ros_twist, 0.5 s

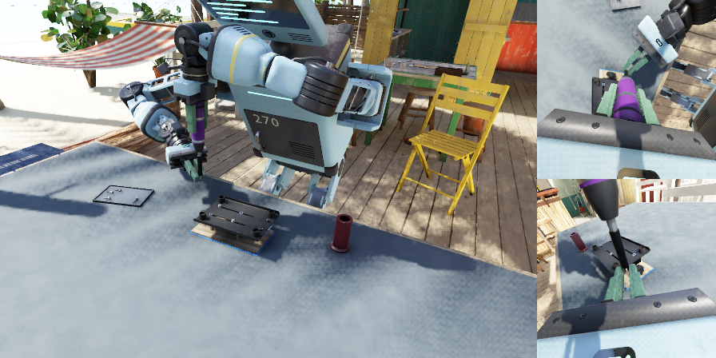R 426 -90 105, 48 83 -28, 86 -50 1, 11. L 432 -81 256, 0 -4 -100, -100 0 0, 33. Base. Camera 1107 476 566, -78 -40 -47, -47 88 4

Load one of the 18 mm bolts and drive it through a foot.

right_twist: {linear: {x: -0.012, y: -0.051, z: -0.004}, angular: {x: 0.08, y: 0.33, z: -0.12}}
right_gripper: {position: 0.011}
left_twist: {linear: {x: 0.032, y: 0.146, z: -0.008}, angular: {x: 0.00, y: 0.00, z: 0.00}}
left_gripper: {position: 0.000}
cmd_vel: {linear: {x: 0.000, y: 0.000}, angular: {z: 0.000}}
